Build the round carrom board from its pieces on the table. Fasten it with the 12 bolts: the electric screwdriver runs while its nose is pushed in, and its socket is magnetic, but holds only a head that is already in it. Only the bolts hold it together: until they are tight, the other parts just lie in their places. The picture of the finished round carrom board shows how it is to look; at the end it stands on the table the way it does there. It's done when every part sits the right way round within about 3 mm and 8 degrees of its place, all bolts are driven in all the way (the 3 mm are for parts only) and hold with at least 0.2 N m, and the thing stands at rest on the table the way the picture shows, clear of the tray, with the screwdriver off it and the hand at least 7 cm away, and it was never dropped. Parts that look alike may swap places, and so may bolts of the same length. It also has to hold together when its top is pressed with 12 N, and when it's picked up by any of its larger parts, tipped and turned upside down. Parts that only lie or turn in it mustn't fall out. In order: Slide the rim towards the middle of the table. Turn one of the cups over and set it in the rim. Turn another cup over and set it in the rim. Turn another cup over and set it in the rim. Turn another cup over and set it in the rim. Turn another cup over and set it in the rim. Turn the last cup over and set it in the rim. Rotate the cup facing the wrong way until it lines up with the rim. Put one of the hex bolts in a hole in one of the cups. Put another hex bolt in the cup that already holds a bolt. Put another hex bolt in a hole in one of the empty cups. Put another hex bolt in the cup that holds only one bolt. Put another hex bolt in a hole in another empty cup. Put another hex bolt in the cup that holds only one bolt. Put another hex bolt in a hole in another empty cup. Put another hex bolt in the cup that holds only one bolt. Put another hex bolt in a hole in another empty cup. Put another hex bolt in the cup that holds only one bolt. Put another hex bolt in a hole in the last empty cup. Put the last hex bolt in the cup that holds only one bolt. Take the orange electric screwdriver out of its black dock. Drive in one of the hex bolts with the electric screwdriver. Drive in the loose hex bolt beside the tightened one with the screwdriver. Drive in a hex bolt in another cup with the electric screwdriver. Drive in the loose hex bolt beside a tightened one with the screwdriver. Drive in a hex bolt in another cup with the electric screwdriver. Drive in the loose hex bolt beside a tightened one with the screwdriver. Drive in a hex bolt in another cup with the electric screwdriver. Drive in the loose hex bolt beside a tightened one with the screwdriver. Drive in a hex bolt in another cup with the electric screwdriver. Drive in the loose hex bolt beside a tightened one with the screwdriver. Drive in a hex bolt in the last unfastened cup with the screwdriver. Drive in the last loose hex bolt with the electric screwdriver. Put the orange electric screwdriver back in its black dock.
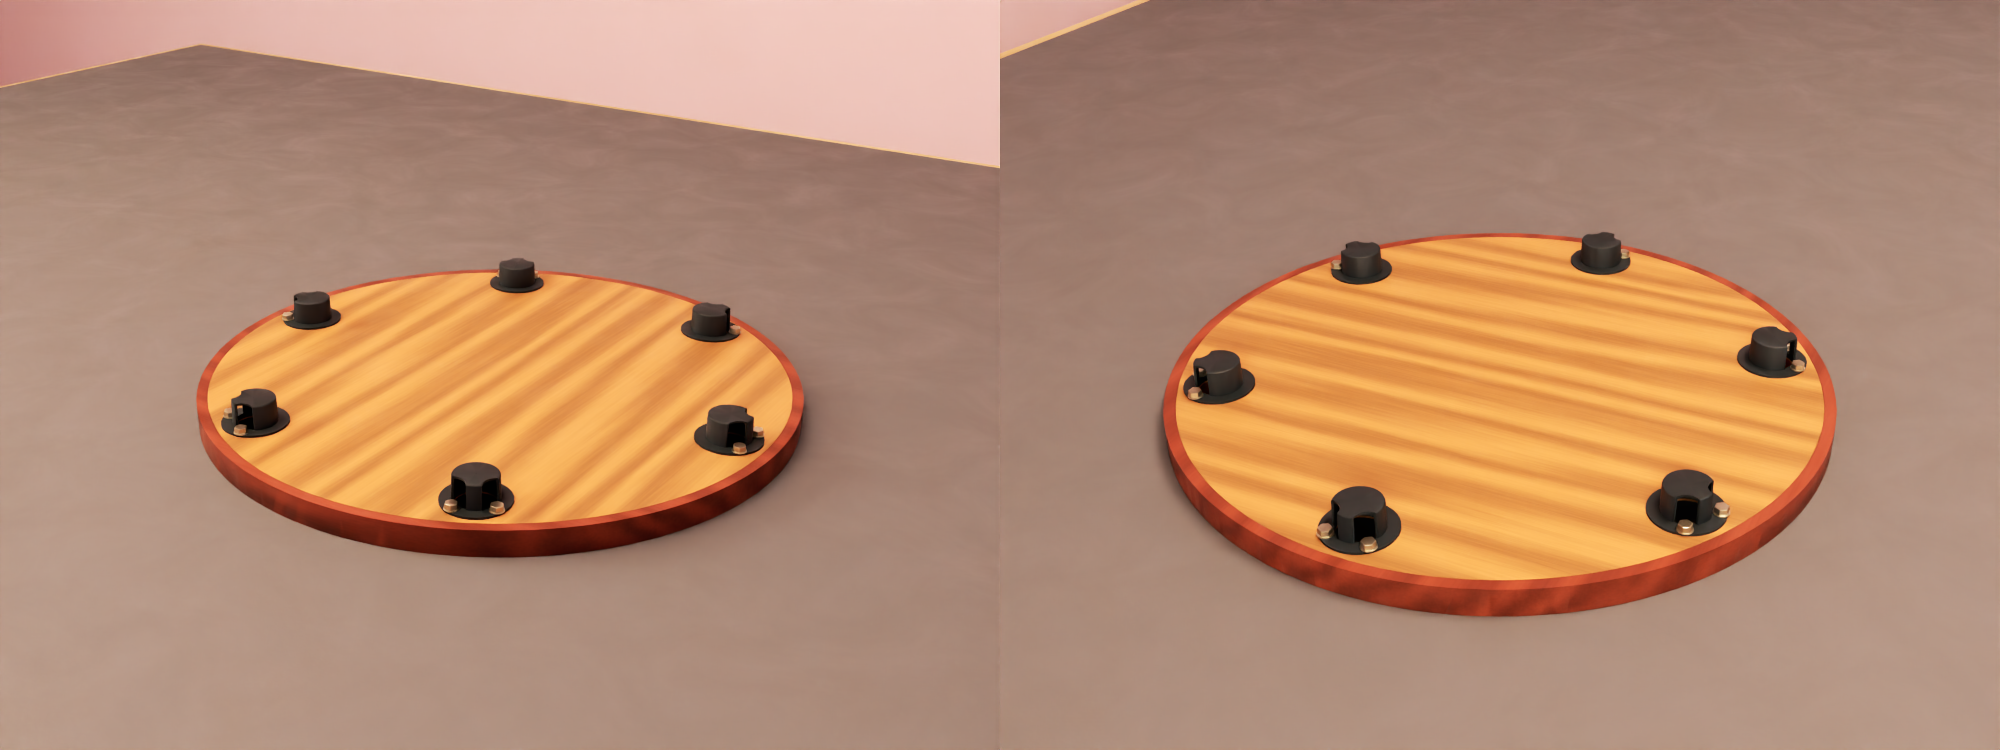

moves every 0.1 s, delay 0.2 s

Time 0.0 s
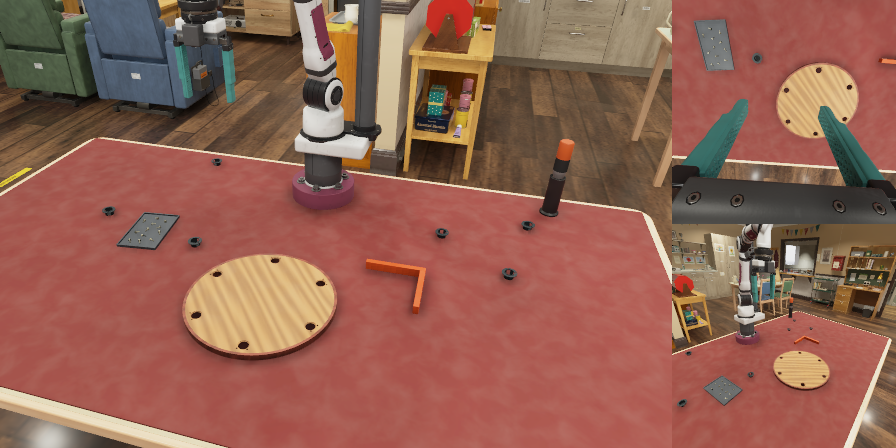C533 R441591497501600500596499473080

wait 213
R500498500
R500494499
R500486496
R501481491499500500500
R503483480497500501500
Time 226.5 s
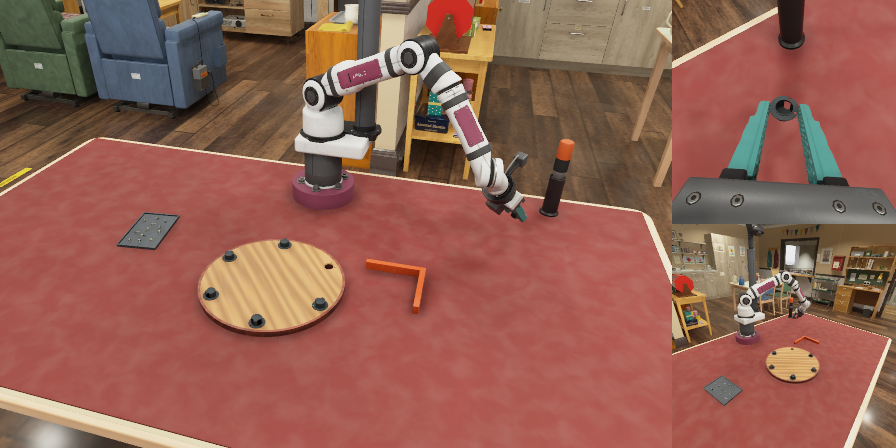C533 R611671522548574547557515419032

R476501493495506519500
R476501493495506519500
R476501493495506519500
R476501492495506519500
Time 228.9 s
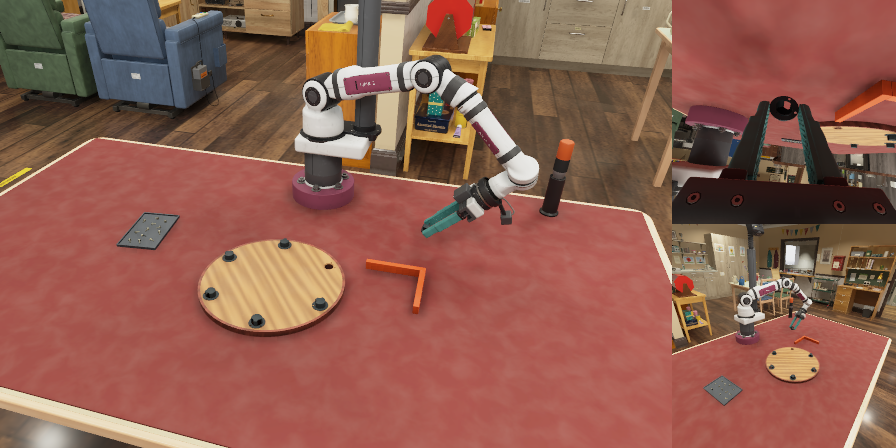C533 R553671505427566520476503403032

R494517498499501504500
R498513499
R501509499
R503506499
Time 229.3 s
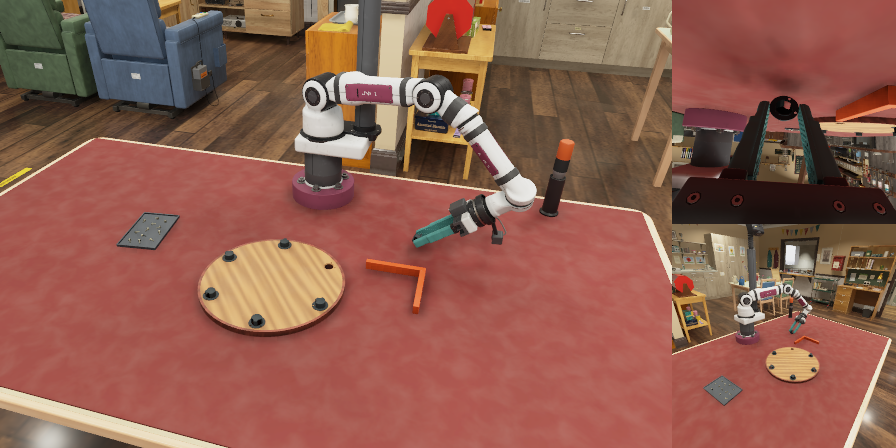C533 R550677504423560521473500404032

R504504499
R504503499
R504503499
R503503499
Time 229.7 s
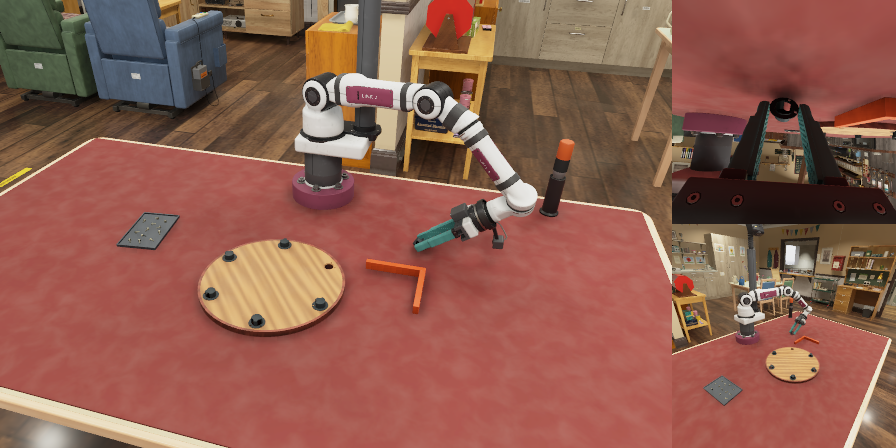C533 R551679504423560521473500404032

R503503500
R502503500
hold
R500501500500500500514
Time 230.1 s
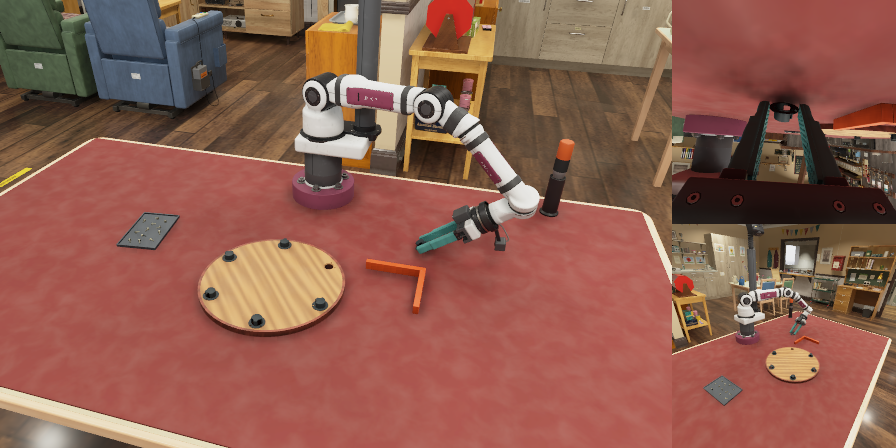C533 R552681504423560521473500404032

hold
hold
hold
hold
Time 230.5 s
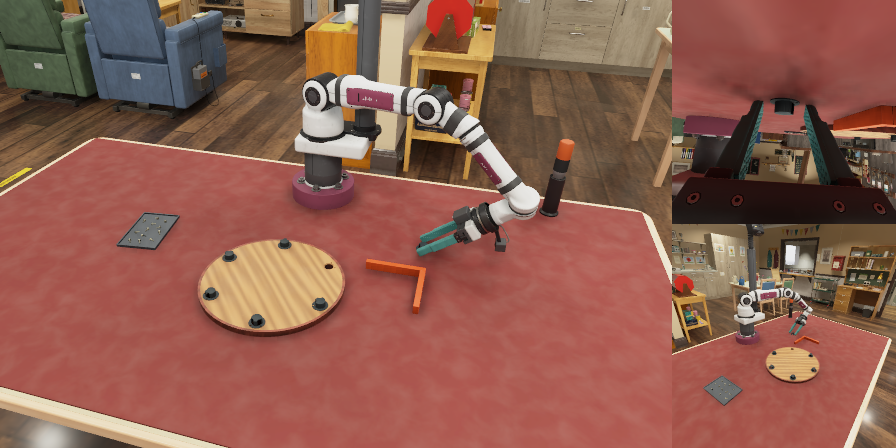C533 R552681504423560521473500404046

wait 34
R500499500499500497500
R501498500498501494500
R501497499496502489500
R501498499495503485500
R501499499494503483500
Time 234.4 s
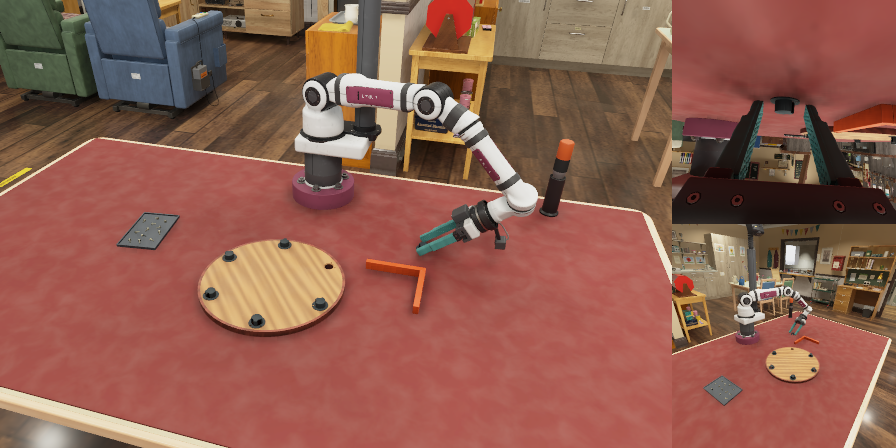C533 R552681504427565520473499404046

R502499499494503483500
R502499500494504483500
R502499500494504483500
R502500500494503482500
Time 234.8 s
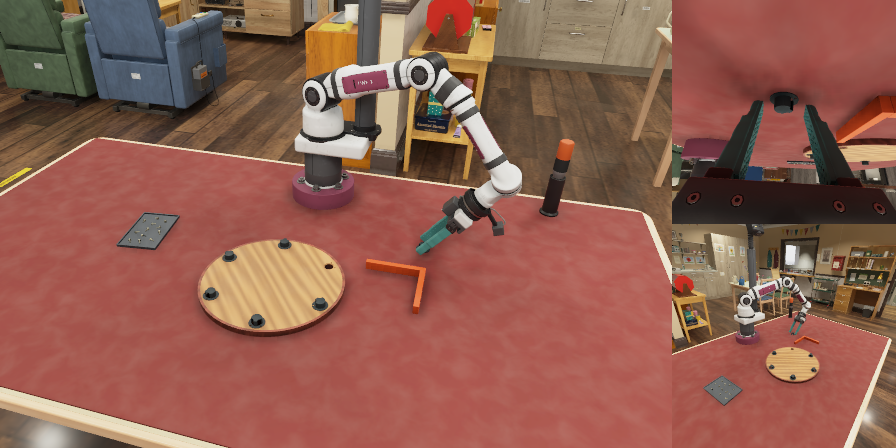C533 R553680503445582516468498405046

R502501499494503482500
R501501498494503483500
R501501499494503483500
R501501499494503483500
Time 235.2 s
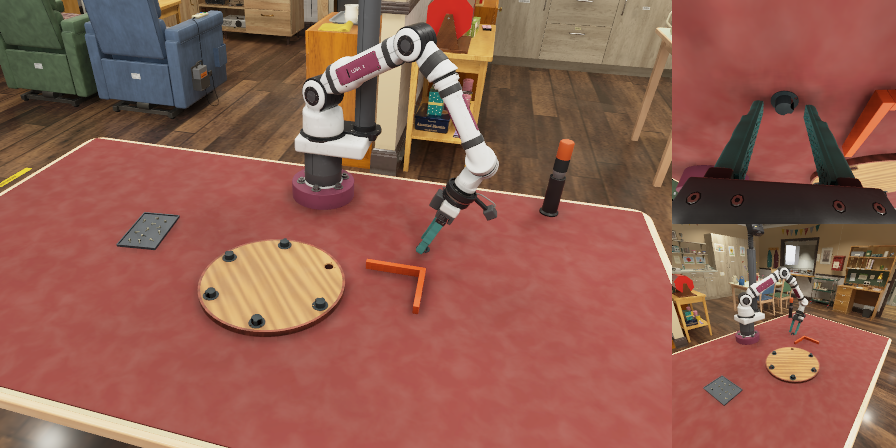C533 R553681503468594510463498407046

R502501499494503483500
R501502500495503485500
R501503500496502488500
R500502499497501493500
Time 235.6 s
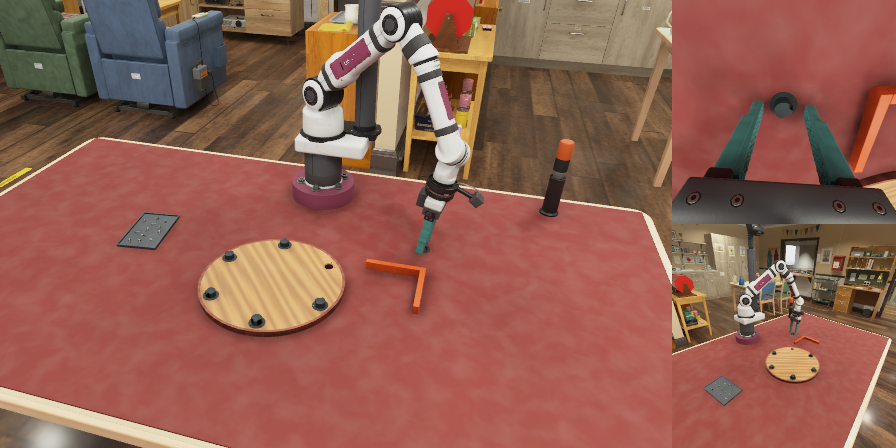C533 R554682503491600502458499409046

hold
R500500500
R500500501500500500494
hold
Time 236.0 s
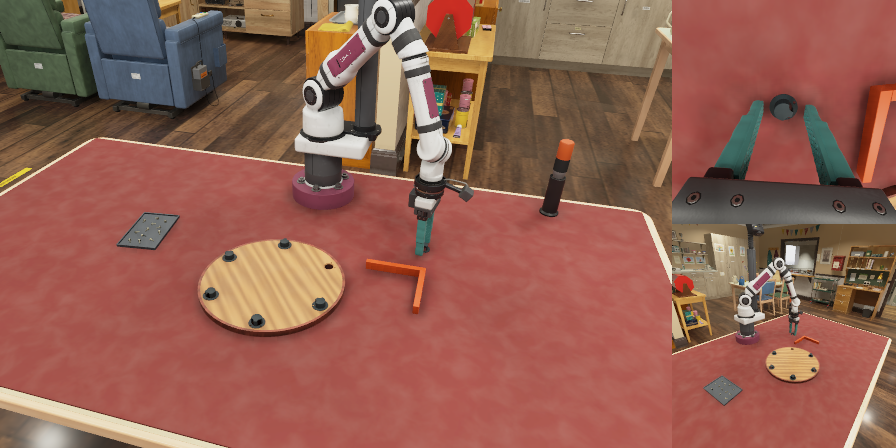C533 R554682503500600499457499410046

R500500500500500500494
hold
R500500500500500501494
R500500500
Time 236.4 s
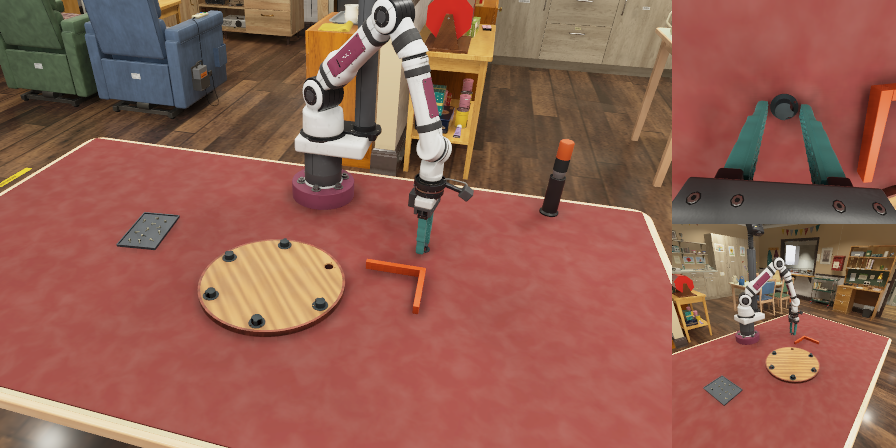C533 R554682503500600499457499410036

R500500500500500500494
hold
R500500500500500500494
hold
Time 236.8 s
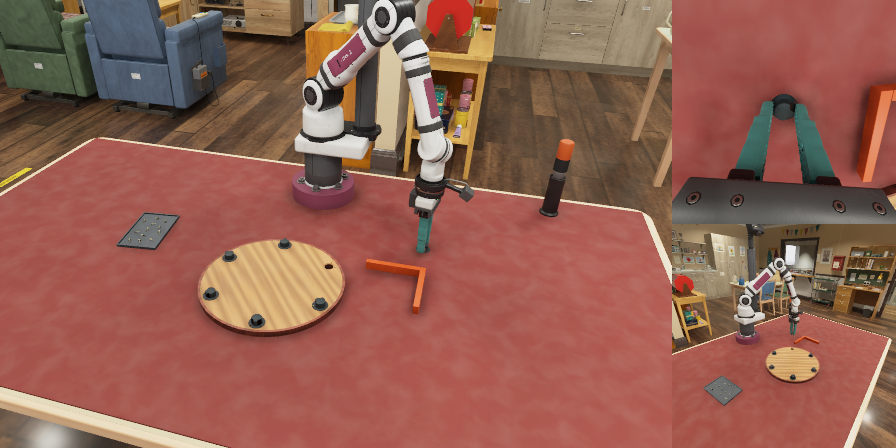C533 R554682503500600499457499410024

R500500500501500500494
hold
R500500500500500500500
hold
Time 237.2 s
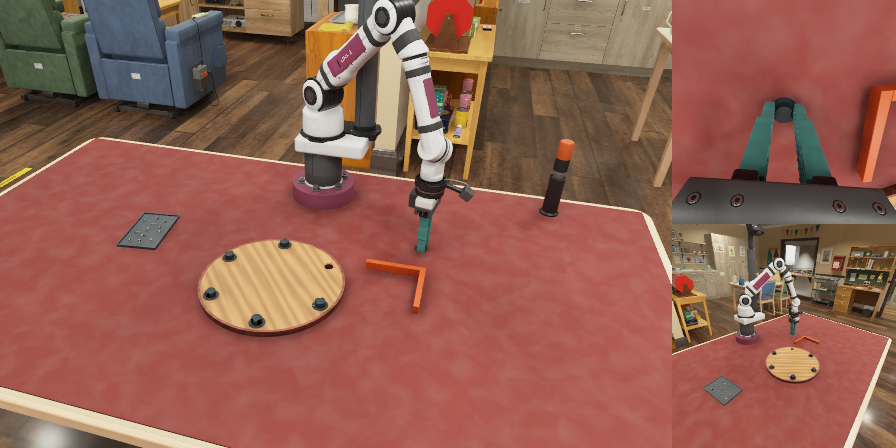C533 R554682503500600500457499410020

hold
hold
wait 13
R500497500
R500492500
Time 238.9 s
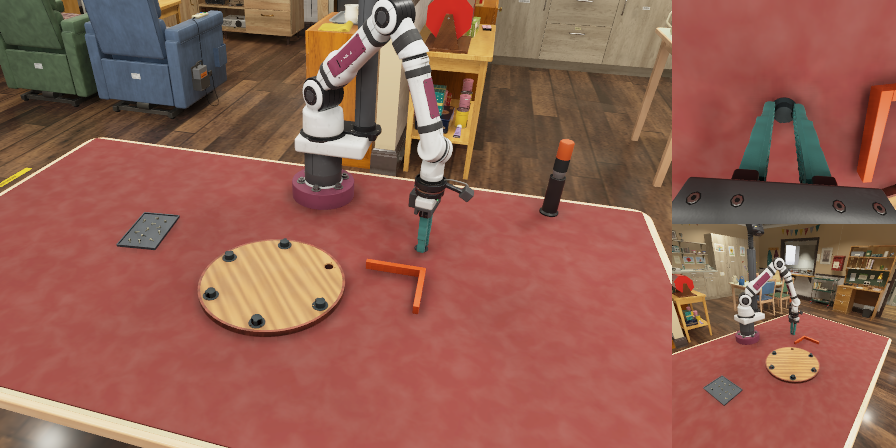C533 R554682503500600499457499410020

R499483500500499500500
R498474499500497500500
R495473498500492500500
R492477497501487500500
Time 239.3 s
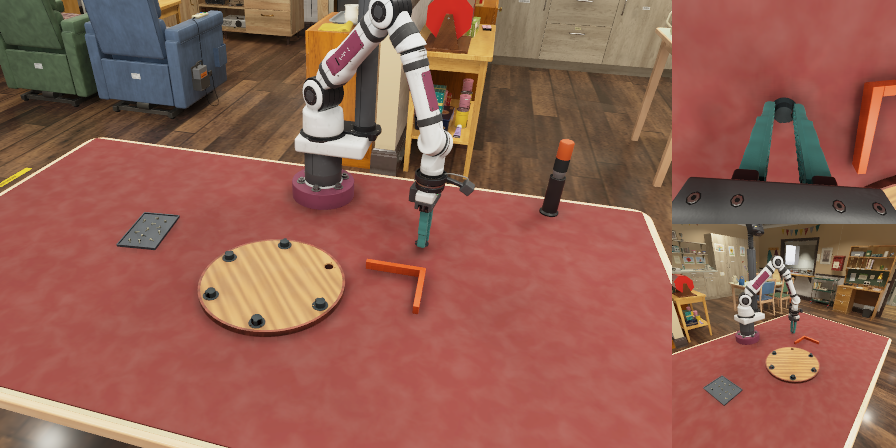C533 R553676503500600499458499409020

R489486495501484500500
R487494494500482500500
R486498494500480500500
R485500495500480500500
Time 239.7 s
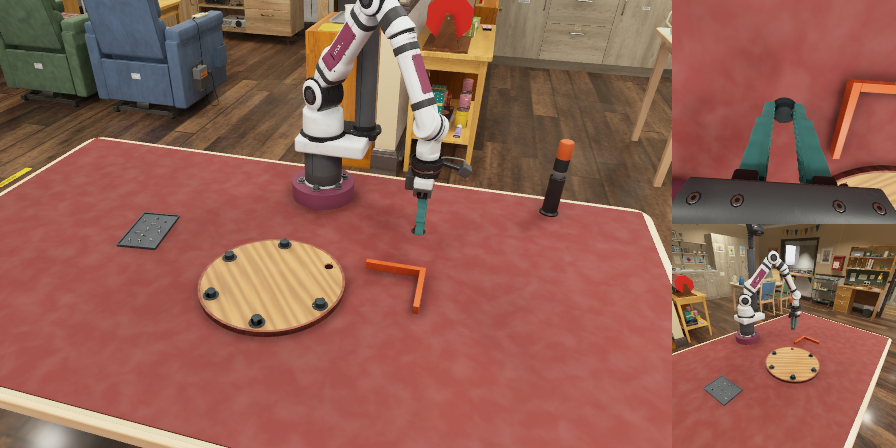C533 R550669502501600500476500403020

R485500495500481500500
R485500494500481500500
R486500493500480500500
R486501494500480500500
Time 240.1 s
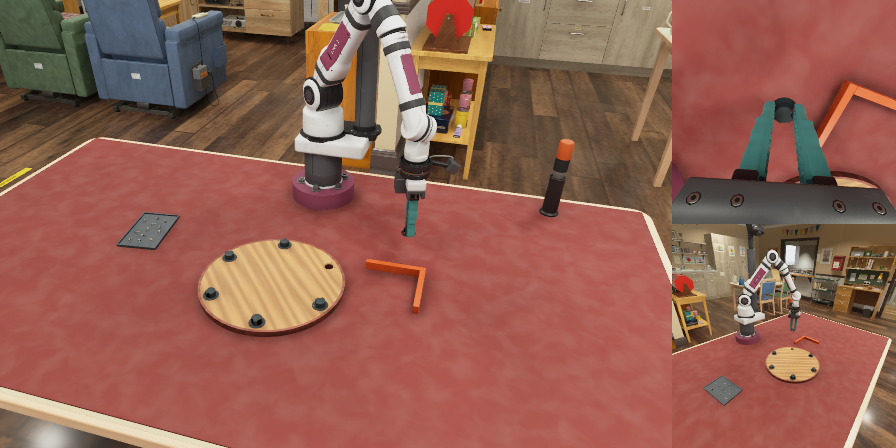C533 R544669499502600500504500400020

R486500495500480500500
R486500495500480500500
R486500494500481500500
R486500494500481500500
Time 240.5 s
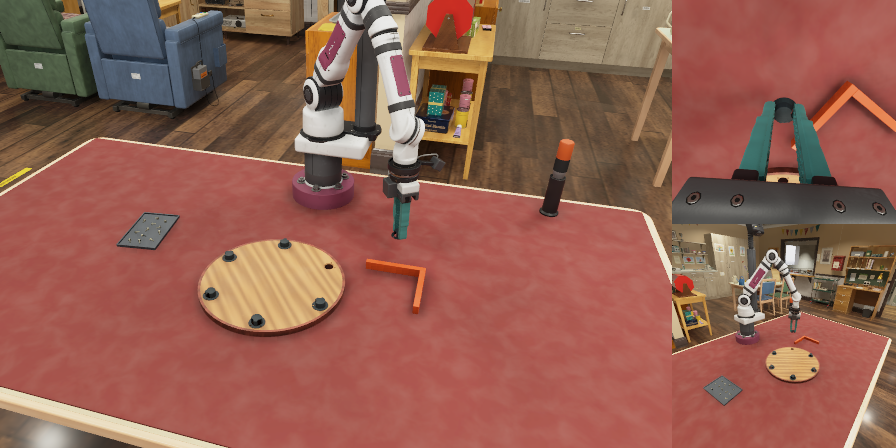C533 R537669497503600501536500407020

R486500495500481500500
R486500495500480500500
R486500494500480500500
R486500494500480500500
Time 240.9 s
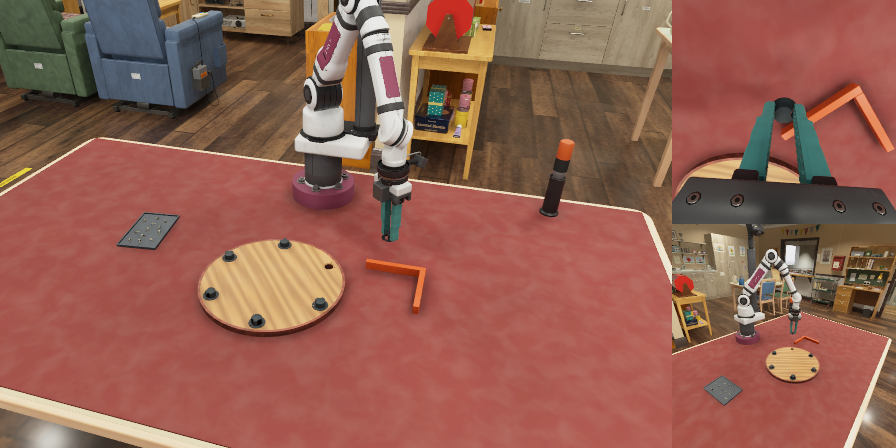C533 R532669494503600502560500420020

R486500494500481500500
R486500495500481500500
R486500495500480500500
R486500495500480500500
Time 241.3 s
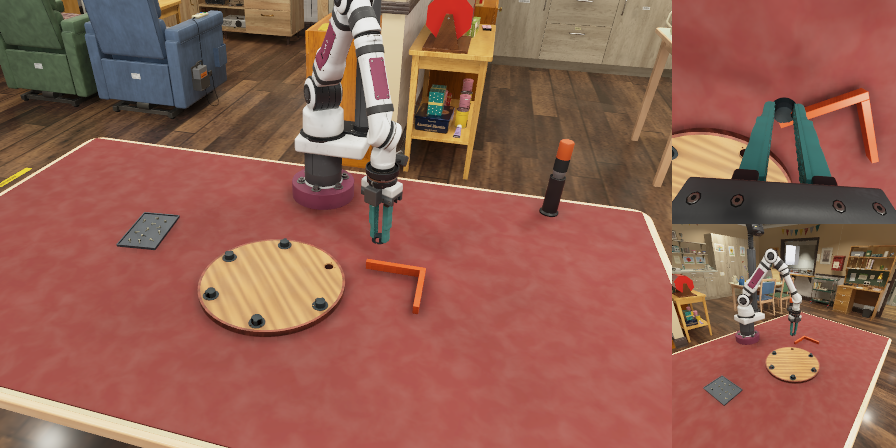C533 R527669492503600503578499437020

R487500495500481500500
R486501494500481500500
R486501494500480500500
R486500495500480500500
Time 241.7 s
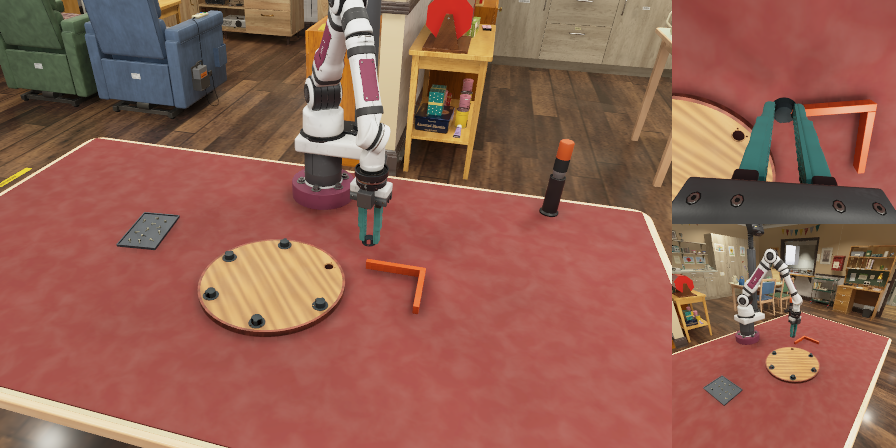C533 R520669490503600505594499465020

R486500495500481500500
R486500494500481500500
R485500494500480500500
R485499494500480500500
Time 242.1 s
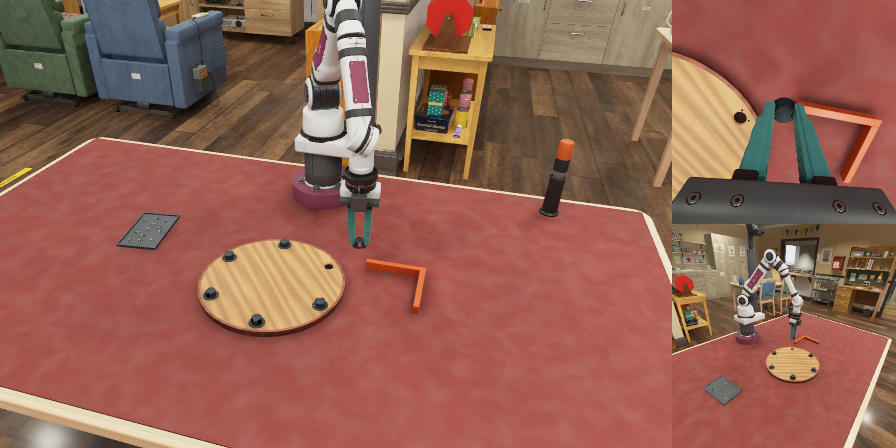C533 R516669488503600506599498489020

R486500494500481500500
R487500495500481500500
R486501495500480500500
R486500495500480500500
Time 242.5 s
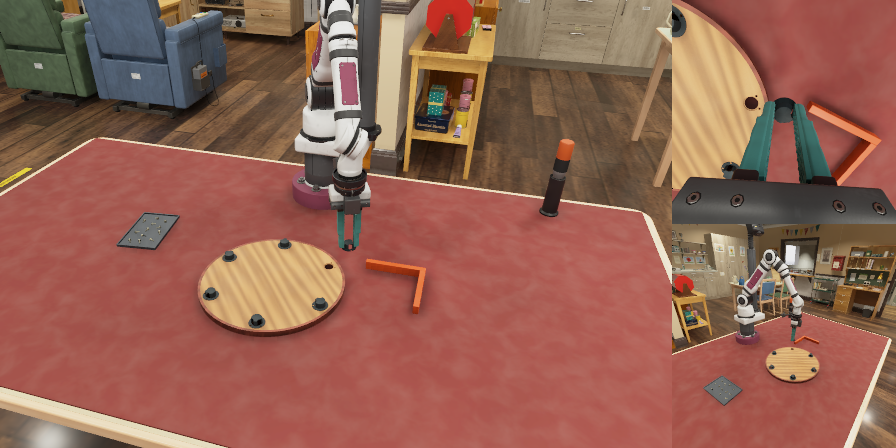C533 R510669486502600507598497517020

R486500494500480500500
R486500494500481500500
R487504495500482500500
R488508496500484500500
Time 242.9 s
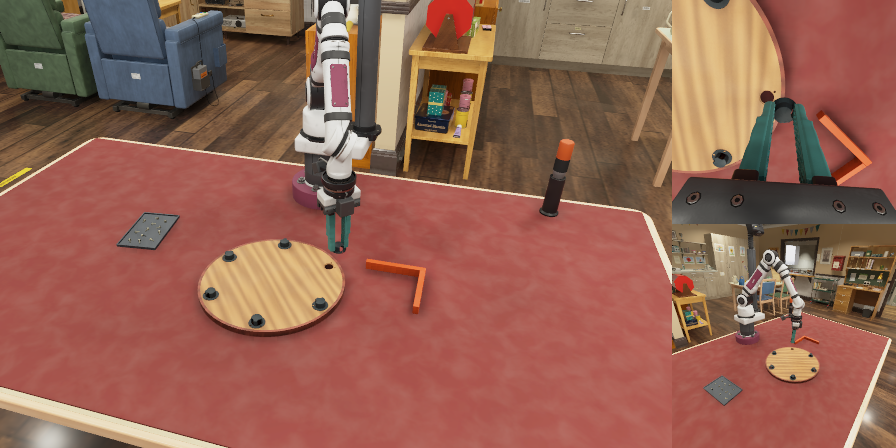C533 R504669484501600507589496545020

R492514497500489500500
R496518498500494500500
R498517499
R499512500499499500500
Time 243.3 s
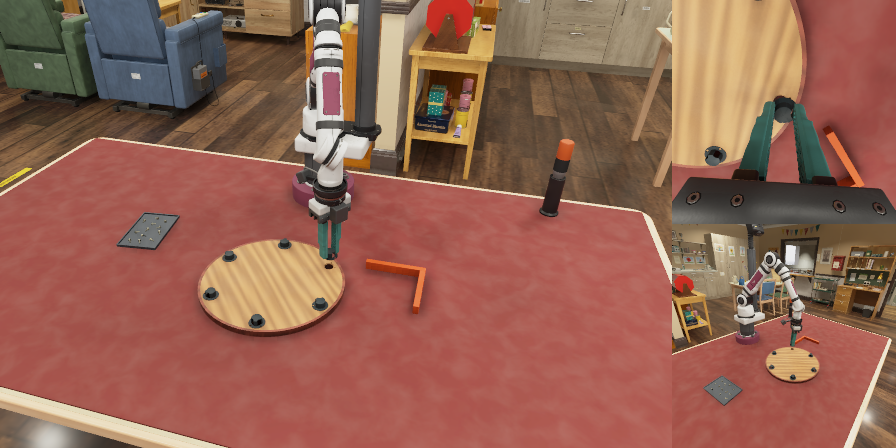C533 R500675483500600508578495562020

hold
hold
R501500500
hold
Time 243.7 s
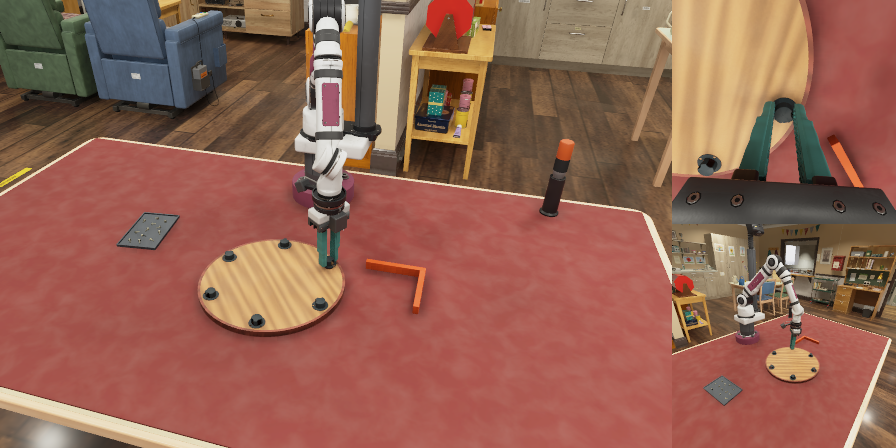C533 R500678483500600507578496563020

R500500500
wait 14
R500502500500498501500
R500503500500495501500
R500503499499495500500
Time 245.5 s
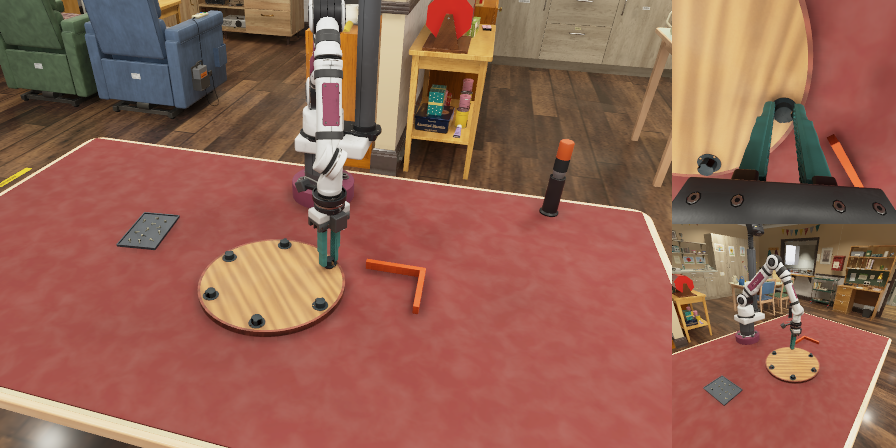C533 R500678483500600507578496563020

R500503499
hold
R499501499
hold
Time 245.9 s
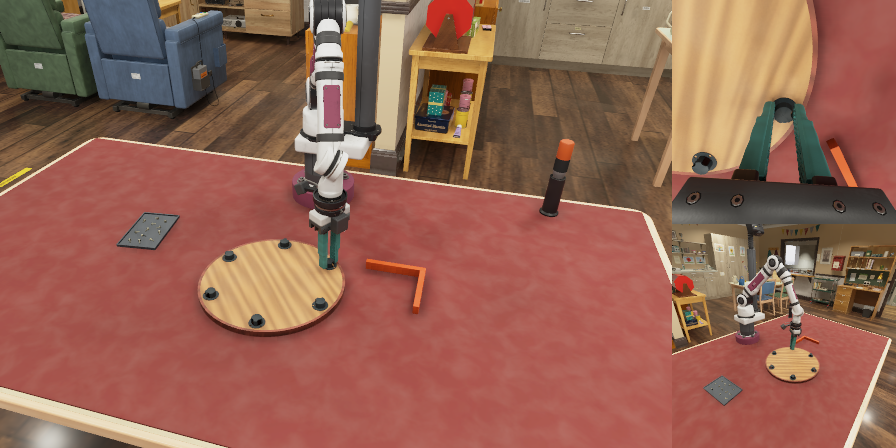C533 R500679483499600506574496567020

R499501498499500501500
R500501499498500501500
R500501499497500500500
R500501500496500499500
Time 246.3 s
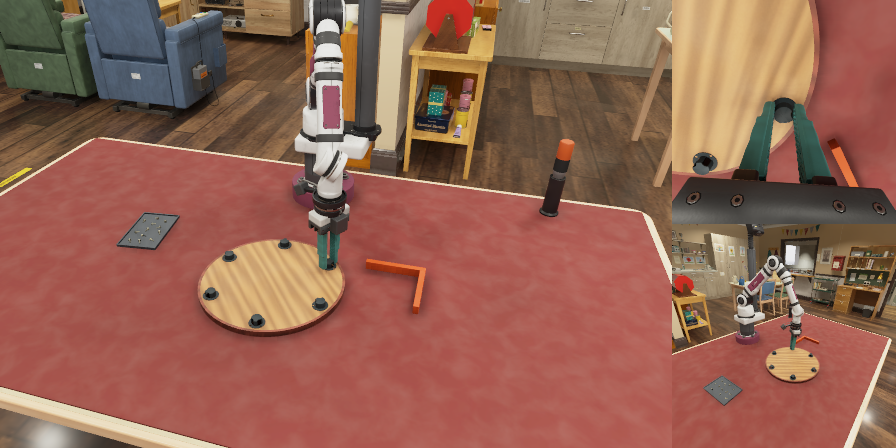C533 R499679482498600506574497567020

R500501500496500499500
R500501500497500500500
hold
hold
